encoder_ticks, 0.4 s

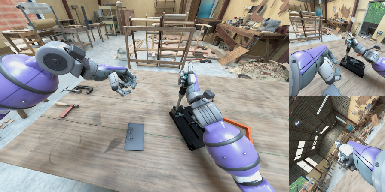R joints 51 25 -27 113 -7 -22 126, 602 -48 298, 50 86 13, 85 -51 14, 0, tips 54 100 78, 22 35 61, 5 32 59, -11 29 55. L joints 78 63 -33 127 90 -62 50, 445 106 288, -18 -62 -76, -95 30 -2, 6, tips 18 -32 106, 18 -62 108, 7 -44 74, -10 -41 66. Torso joints 389. Base. Head 10 42. Camera 182 15 515, 73 13 -67, 18 -98 0
2623,2335,1741,3339,1968,1799,3481,0,54,100,78,22,35,61,5,32,59,-11,29,55,2930,2764,1673,3489,3068,1342,2616,6,18,-32,106,18,-62,108,7,-44,74,-10,-41,66,389,0,0,2048,2164,2527

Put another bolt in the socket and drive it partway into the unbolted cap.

2616,2329,1744,3331,1962,1809,3480,0,54,100,78,22,38,60,5,36,56,-11,32,51,2931,2763,1673,3488,3067,1341,2615,6,17,-32,106,18,-62,108,7,-44,74,-10,-41,66,389,0,0,2048,2164,2527
